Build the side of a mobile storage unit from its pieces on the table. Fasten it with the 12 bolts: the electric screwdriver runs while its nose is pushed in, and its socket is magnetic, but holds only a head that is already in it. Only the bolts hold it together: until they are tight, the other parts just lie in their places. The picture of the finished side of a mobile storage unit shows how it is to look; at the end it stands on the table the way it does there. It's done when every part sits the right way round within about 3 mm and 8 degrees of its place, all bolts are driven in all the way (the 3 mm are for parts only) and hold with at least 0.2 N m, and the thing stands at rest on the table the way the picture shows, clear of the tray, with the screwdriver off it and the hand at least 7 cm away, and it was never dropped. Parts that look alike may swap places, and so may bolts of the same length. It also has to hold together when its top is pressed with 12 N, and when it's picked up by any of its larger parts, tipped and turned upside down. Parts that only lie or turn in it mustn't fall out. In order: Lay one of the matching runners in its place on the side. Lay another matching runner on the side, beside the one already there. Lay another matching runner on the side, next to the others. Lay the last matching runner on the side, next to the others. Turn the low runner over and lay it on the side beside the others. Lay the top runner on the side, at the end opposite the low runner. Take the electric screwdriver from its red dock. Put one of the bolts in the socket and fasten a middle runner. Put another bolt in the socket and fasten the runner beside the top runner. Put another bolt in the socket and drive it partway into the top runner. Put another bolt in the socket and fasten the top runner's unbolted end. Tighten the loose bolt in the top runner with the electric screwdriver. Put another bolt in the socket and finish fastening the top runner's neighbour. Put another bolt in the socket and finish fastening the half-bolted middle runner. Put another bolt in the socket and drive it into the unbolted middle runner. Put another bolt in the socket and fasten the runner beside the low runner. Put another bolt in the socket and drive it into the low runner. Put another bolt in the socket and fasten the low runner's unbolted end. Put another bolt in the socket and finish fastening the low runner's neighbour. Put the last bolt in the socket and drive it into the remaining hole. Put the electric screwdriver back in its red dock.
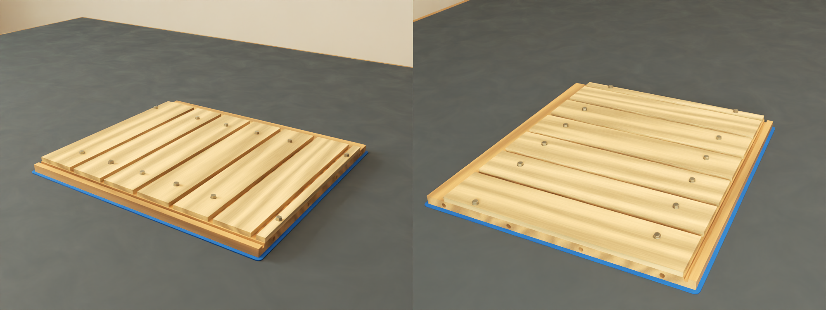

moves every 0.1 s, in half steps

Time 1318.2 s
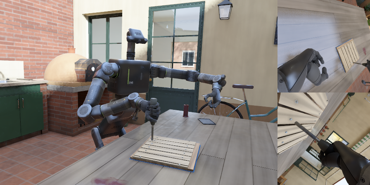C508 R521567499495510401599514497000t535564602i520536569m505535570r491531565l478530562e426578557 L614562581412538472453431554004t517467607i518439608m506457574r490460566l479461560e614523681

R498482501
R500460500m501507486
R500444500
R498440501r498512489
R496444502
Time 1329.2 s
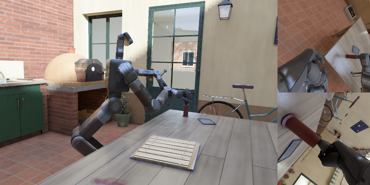C508 R615571669563511423575514564000t535564602i520537569m505535569r491531565l478530562e529580626 L570563772490538408431431478004t517467607i518439608m506457574r490460566l479461560e478523812

R496500487
R502500486
R506500486
R509494491
R509494496
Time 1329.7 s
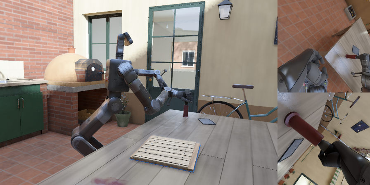C508 R615572667563511423575514564000t535564602i520537569m505535569r491531565l478530562e529580624 L570562772490538408431431478004t517467607i518439608m506457574r490460566l479461560e478523812

R510496497
R508496498
R502496499
R498496501
hold
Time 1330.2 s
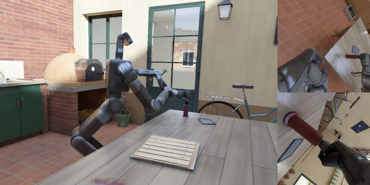C508 R616572668563511423575515564000t535564602i520536569m505535569r491531565l478530562e529580625 L570562772490538408431431478004t517467607i518439608m506457574r490460566l479461560e479523812

hold
Rm500509491
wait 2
R500498500
R498500501
R500504500
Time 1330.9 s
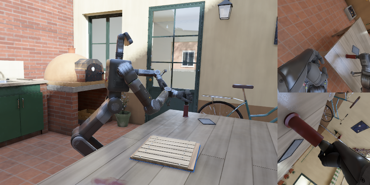C508 R615573668563511423575515564000t535564602i520536569m506535569r491531565l478530562e529580625 L570562772490538408431431478004t517467607i518439608m506457574r490460566l479461560e478523812

R500506500l500511484
R499496498
hold
hold
hold
hold
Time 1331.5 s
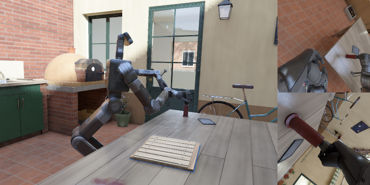C508 R615573668563511423575515564000t535564602i520536569m506535569r491531565l479530562e529580625 L570563772490538408431431478004t517467607i518439608m506457574r490460566l479461560e478523812

hold
R502496499i501505495m500503497r499506495l499507493
Rt499499502i500502501m500502499
Rt498487512i500500524m500501510r499502500l500503496
Rt492460523i501522549m499522541r499508529l501502510
R501498497t485438519i504559552m499548552r497535552l497518536
